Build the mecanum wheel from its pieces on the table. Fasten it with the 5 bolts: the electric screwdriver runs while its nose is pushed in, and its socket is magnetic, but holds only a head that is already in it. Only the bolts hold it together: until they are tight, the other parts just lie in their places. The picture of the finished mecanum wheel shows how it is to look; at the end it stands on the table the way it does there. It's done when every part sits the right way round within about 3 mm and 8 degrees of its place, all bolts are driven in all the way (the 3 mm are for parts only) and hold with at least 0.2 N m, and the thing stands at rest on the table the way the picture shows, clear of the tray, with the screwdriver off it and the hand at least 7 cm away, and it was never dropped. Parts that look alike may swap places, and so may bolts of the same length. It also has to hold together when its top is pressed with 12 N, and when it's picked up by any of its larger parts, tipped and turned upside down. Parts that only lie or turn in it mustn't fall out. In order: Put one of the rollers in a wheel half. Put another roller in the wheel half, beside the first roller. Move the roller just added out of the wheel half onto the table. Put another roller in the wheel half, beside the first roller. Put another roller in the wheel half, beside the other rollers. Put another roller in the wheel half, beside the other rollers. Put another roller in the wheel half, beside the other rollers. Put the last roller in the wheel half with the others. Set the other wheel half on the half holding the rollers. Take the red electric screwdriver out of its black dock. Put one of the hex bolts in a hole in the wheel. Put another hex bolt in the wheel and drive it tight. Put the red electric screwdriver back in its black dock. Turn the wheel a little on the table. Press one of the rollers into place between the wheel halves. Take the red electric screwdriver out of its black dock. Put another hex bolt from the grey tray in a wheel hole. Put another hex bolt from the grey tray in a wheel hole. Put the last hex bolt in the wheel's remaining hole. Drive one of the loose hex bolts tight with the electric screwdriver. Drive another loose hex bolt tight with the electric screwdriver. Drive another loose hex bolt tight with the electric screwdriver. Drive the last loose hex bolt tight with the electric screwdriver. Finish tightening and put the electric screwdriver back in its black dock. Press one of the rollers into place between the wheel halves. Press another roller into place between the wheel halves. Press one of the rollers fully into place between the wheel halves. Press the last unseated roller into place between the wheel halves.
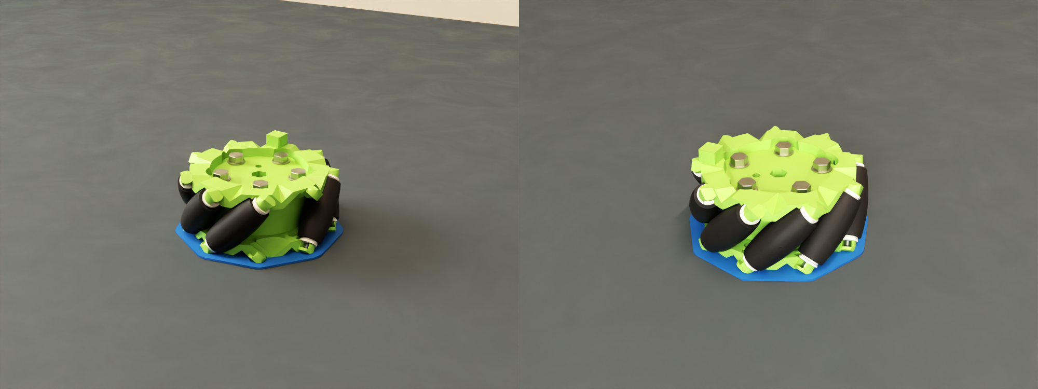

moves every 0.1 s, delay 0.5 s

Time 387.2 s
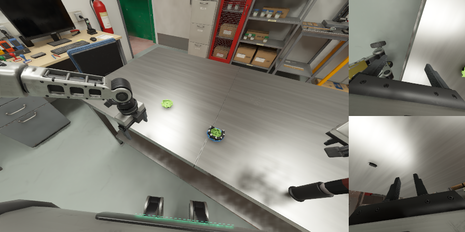C550 R643594292545585527449500586035e627536204 L459612325500600500548500588100e400528297 E505550

R517522466506484496500e486485481
R514520472505487496500
R511520479504491497500
R506518489503494498500
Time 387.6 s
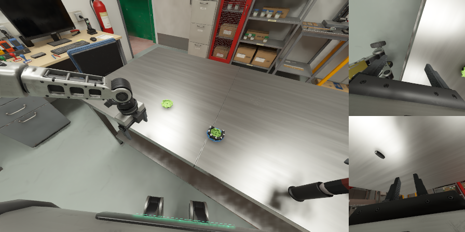C550 R653601280544580541432500573035e618538188 L459613325500600500548500588100e400528297 E505550

R503513495
R501507499
R500502501500500500500
hold
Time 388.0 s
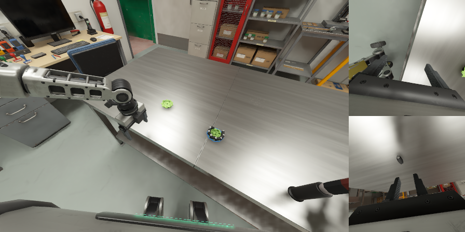C550 R660610266538573557417500556035e612532180 L459613325500600500548500588100e400528297 E505550

hold
hold
hold
hold
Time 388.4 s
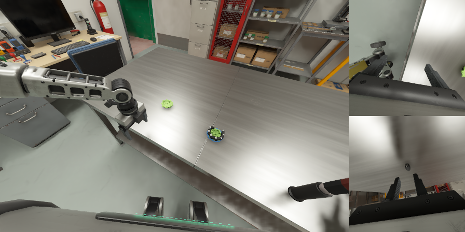C550 R662616262536571561414500551035e614532181 L459612325500600500548500588100e400528297 E505550

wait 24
R499501500
R499504501
R498507503500499500500
R498511505
R498514504
R499514503
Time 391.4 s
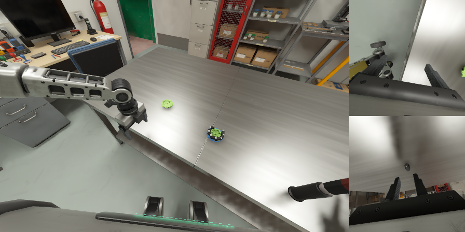C550 R662616263536571561414500551035e614532181 L459612325500600500548500588100e400528297 E505550

R500512501
R500508500
R500506500
R500504499
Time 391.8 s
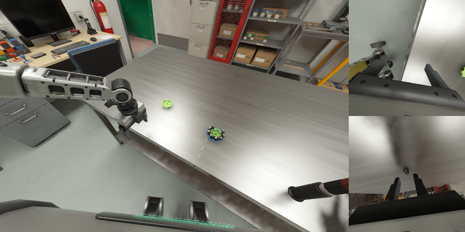C550 R661620264536571561414500551035e614535182 L459613325500600500548500588100e400528297 E505550

R500503500
hold
hold
hold
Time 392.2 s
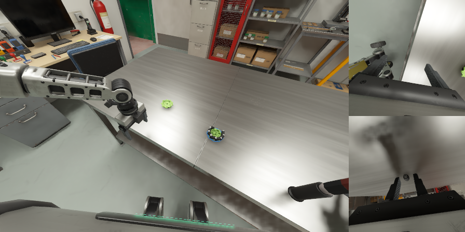C550 R661625265536571561414500551035e614540183 L459612325500600500548500588100e400528297 E505550

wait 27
R500501500
R500498500499501500500
R500497500500502500492
hold
R500499500500500500495
hold
R500500500500500500492
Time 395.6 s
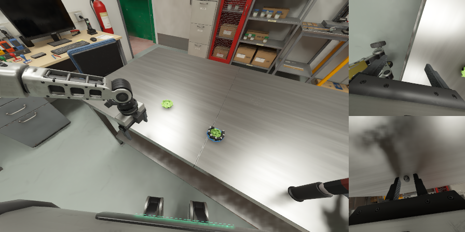C550 R661625265536571561414500551035e614541183 L459613325500600500548500588100e400528297 E505550

hold
R500500500500500500494
hold
hold
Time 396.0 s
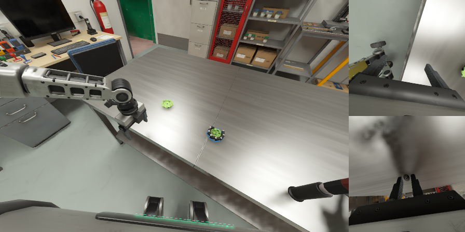C550 R661624264537571560415500552022e613541182 L459612325500600500548500588100e400528297 E505550

hold
R500500500500500500495
hold
hold
